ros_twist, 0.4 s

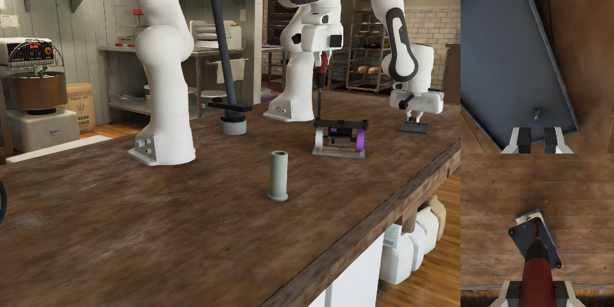R 346 16 279, -1 0 -100, 0 100 0, 27. L 487 532 30, 1 0 -100, -98 17 -1, 11. Camera 974 -1153 396, -62 72 -30, 76 65 0

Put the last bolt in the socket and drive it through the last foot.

right_twist: {linear: {x: 0.000, y: 0.000, z: -0.013}, angular: {x: 0.00, y: 0.00, z: 0.00}}
right_gripper: {position: 0.000}
left_twist: {linear: {x: 0.000, y: 0.000, z: 0.000}, angular: {x: 0.00, y: 0.00, z: 0.00}}
left_gripper: {position: 0.011}
